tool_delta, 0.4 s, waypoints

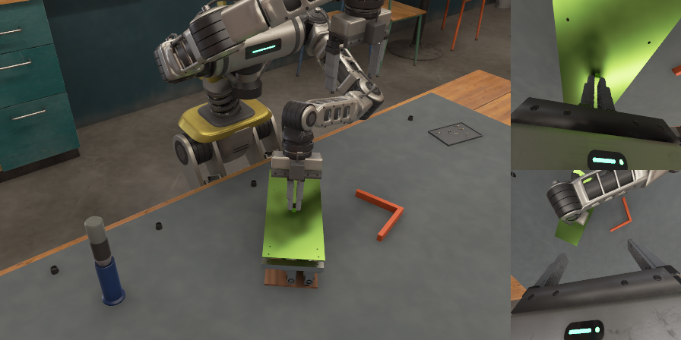R 192 368 823, 0 100 1, 80 0 60, 110. L 94 679 805, -2 96 -27, 100 0 -7, 7. Base. Camera 785, 0 59 81, 100 -1 0

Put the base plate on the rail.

R500500500 L501499508501499500493 B500500500
